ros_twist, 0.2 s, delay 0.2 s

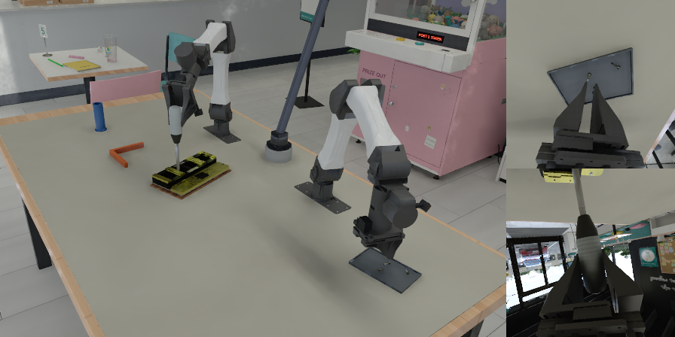R 394 -20 210, 65 55 -52, -65 76 0, 37. L 157 642 41, 0 0 -100, 32 95 1, 13. Camera 965 1171 723, -52 -72 -45, -82 58 3

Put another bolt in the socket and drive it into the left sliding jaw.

right_twist: {linear: {x: 0.000, y: 0.000, z: 0.000}, angular: {x: 0.00, y: 0.00, z: 0.00}}
right_gripper: {position: 0.027}
left_twist: {linear: {x: 0.001, y: 0.000, z: 0.002}, angular: {x: 0.00, y: 0.00, z: -0.06}}
left_gripper: {position: 0.013}
